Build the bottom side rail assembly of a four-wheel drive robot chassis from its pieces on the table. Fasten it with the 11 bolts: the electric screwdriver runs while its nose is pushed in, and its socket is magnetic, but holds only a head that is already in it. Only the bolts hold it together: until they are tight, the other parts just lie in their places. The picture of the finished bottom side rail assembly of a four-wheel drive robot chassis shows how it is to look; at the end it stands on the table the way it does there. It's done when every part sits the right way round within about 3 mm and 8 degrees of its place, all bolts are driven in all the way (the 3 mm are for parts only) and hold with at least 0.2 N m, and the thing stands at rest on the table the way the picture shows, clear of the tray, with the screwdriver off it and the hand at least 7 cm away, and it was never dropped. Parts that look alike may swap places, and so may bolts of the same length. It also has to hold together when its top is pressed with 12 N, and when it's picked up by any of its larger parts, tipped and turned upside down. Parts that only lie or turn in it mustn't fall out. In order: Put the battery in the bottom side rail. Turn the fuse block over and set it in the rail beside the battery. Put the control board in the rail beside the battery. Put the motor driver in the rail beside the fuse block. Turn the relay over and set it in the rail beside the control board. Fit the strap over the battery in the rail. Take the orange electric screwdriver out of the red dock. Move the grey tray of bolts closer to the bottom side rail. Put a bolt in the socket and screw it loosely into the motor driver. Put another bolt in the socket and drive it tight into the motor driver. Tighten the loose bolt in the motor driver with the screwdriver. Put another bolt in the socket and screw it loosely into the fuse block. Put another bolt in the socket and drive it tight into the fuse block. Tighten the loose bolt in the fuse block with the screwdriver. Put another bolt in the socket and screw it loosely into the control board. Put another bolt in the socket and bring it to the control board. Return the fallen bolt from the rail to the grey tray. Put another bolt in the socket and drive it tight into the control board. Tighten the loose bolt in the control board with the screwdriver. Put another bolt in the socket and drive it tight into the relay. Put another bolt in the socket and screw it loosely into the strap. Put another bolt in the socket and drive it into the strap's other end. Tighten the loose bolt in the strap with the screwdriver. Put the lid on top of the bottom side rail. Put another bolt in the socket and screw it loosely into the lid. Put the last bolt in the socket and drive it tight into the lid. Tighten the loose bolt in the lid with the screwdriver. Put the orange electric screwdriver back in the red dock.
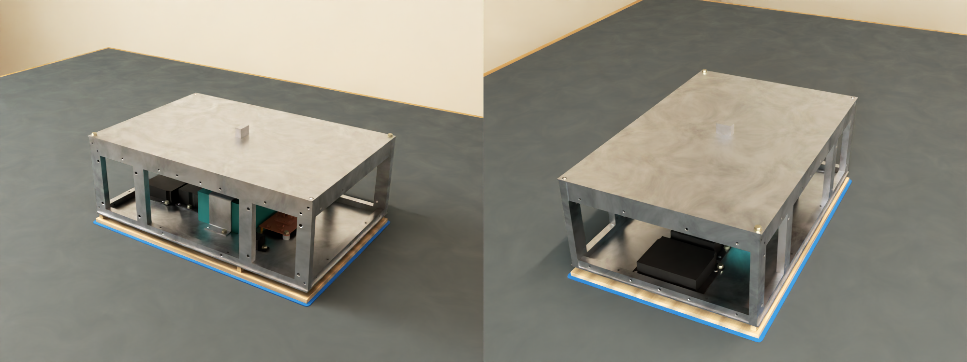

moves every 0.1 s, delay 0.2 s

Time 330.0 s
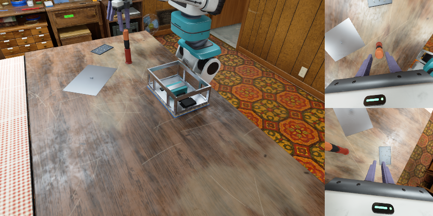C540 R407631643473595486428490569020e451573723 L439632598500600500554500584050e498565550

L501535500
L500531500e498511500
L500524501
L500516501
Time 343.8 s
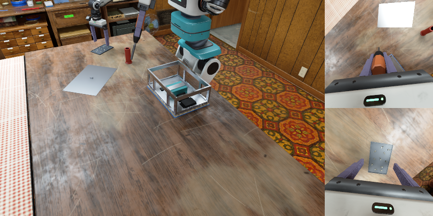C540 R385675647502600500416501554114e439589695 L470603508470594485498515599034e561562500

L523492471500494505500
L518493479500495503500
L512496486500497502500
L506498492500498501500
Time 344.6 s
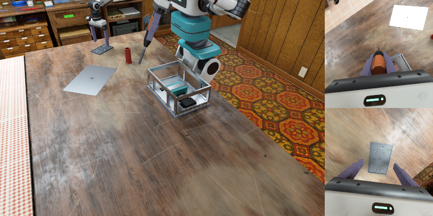C540 R385675647501600500416501554114e439589696 L482601493464591482486514598034e576568498

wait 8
R500501500
R500506500
R500512500
R499519500499501500500
R499522500
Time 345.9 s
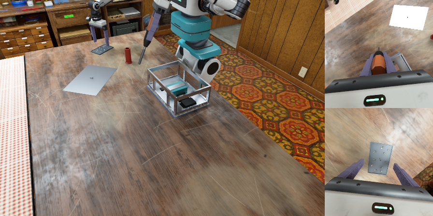C540 R385677647501600500416501554114e439591695 L482601493464591482486514598034e575568498

R501518500
R501512500
R500509500
R499508500
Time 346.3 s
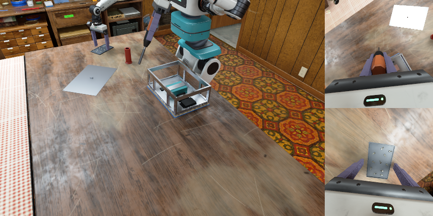C540 R385685647502600500416502555114e439595694 L481601493464591482486514598034e575568498

hold
hold
R500500500500500500460
R500500500500500500460
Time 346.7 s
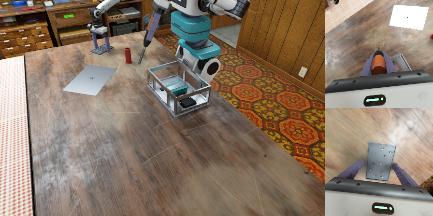C540 R384688647501600499416501554114e439596693 L481601493464591482486514598034e575568498

R501500500500500500460
R501500500500500500460
R502500499500500500490
R502500500500500500490
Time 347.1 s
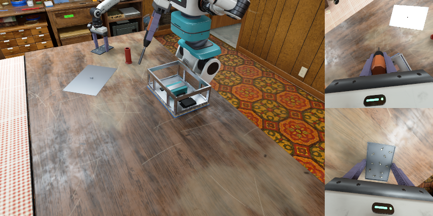C540 R384688647501600500416501554096e439596693 L481601493464591482486514598034e575568498

R502500500500500500490
hold
hold
hold
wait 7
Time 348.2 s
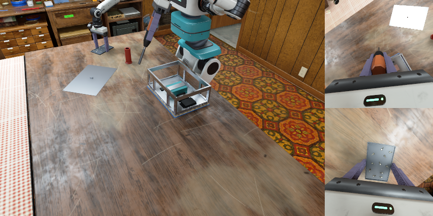C540 R384688647501600500416501554096e439596693 L481601493464591482486514598034e575568498

hold
hold
hold
hold
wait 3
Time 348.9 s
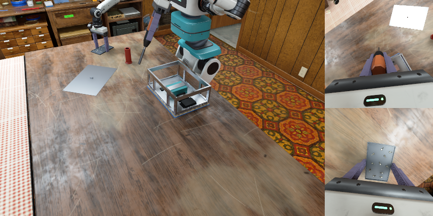C540 R384688647501600500416501554096e439596693 L481601493464591482486514598034e575568498

hold
hold
hold
hold
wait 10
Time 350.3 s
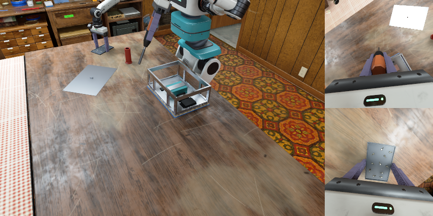C540 R384688647501600500416501554096e439596693 L481601493464591482486514598034e575568498

hold
hold
hold
hold
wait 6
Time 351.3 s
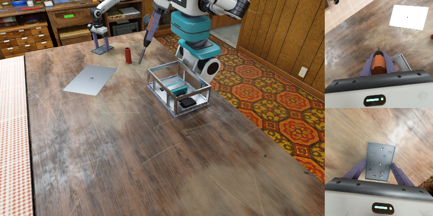C540 R384688647501600500416501554096e439596693 L481601493464591482486514598034e575568498

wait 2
R500499500
R500496500
R500491500
R501484499
R501479497
R503475495
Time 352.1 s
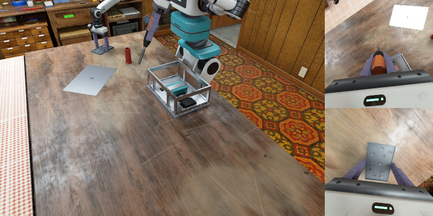C540 R385687647501600500416501554096e439594694 L481601493464591482486514598034e575568498

R507477493499501500500
R512478488499503500500
R518478484500504500500
R521477481500503500500e500485500
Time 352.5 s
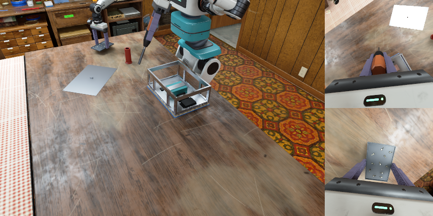C540 R387679645501600499417501556096e439590696 L481601493464591482486514598034e575568498

R523479481500503500500
R523480480500504500500
R524482480500504499500
R523481478499504499500
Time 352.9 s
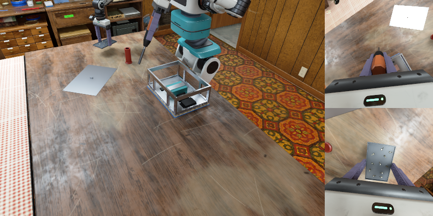C540 R396670637500600500420501560096e439585696 L481601493464591482486514598034e576567498

R524482479500504500500
R524482479500504500500
R525484479500504500500e500490491
R525485479500504500500
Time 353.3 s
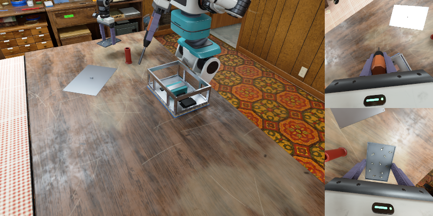C540 R405665629501600500424501565096e439583695 L481601493464591482486514598034e576567498

R525486480500504500500
R525485478499504500500
R526488479500504499500
R525489478500504499500
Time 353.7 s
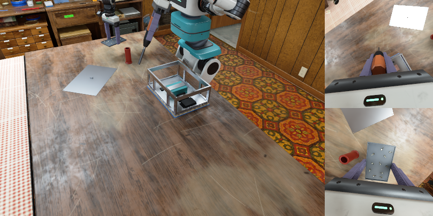C540 R417659618500600499429501570096e438579689 L481600493464591482486514598034e575568498

R525490478500504500500
R526491477500504500500e500492481
R526492477500504500500
R527493477499504500500
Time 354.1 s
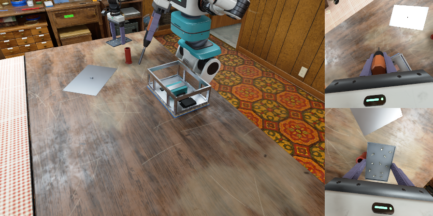C540 R428655609501600500434501575096e438576681 L481601493464591482486514598034e575568498

R527494478500504500500
R525494478500504500500
R525495479500504500500
R525497479499504500500
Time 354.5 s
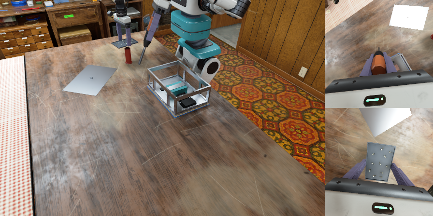C540 R438654600501600499438501578096e438575674 L481601493464591482486514598034e576567498

R525498477499504500500
R525500476500504500500e507498473
R525501477500505500500
R526501478500505500500
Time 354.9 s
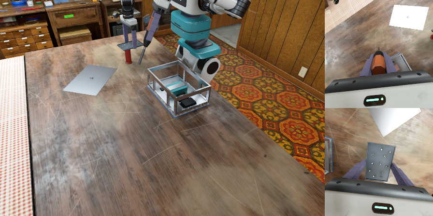C540 R450654589501600499444501583096e441574661 L481601493464591482486514598034e576567498

R526502478500504499500
R526505478499504500500
R525508479499504500500
R522513481500503500500
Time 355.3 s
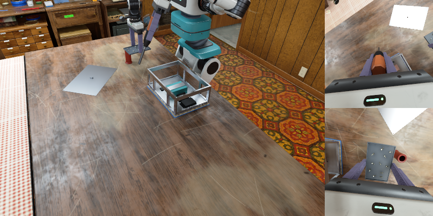C540 R459656580501600500449501586096e444575652 L481601493464591482486514598034e576567498

R517519484500503500500
R511525489
R506529495
R502530498
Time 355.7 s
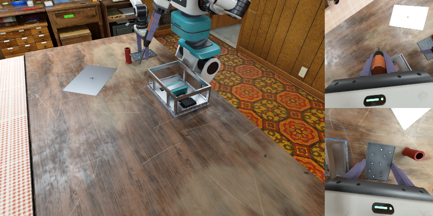C540 R469664571501600499454501589096e449581640 L481601493464591482486514598034e576567498

R501530500500501500500
R500525499
R500519499
R500514499
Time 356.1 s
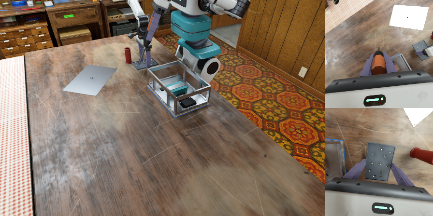C540 R470679570501600500455501589096e450589638 L481601493464591482486514598034e576568498

R501513500
R500509501
R500505502
R500501501
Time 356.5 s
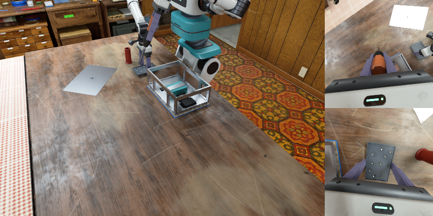C540 R470686569501600499455501589096e451593637 L481601493464591482486514598034e576568498

R500500501
R501499500
hold
hold
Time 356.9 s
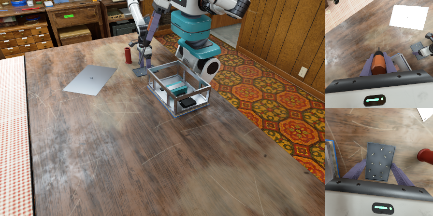C540 R470688570501600499455501589096e451594637 L481601493464591482486514598034e576568498

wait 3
R501499501500500500505
hold
R501499501500500500508
hold
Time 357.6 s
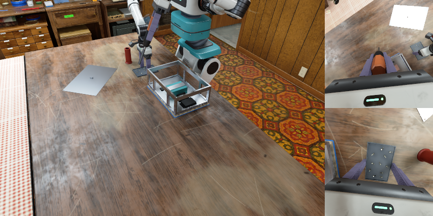C540 R470688570501600499455501589096e451594637 L481601493464591482486514598034e576568498

R501502500500500500514
hold
R499501501500500500505
hold
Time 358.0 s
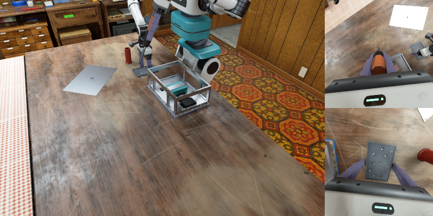C540 R470688569501600499455501589110e452594637 L482600493464591482486514598034e576567498

hold
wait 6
R500499500
R500496500
R500489501
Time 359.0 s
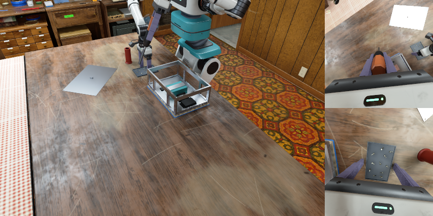C540 R470688570501600499455501589115e451594637 L482601493464591482486514598034e576568498

R500481501
R500475500e498482501
R500474500
R500478500
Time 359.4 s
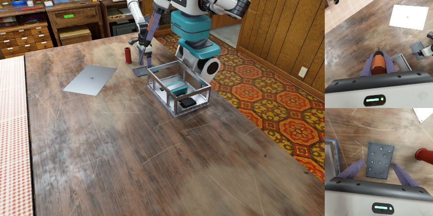C540 R470682570501600499455501589115e450589638 L481601493464591482486514598034e576567498

R500485501
R500491501
hold
hold
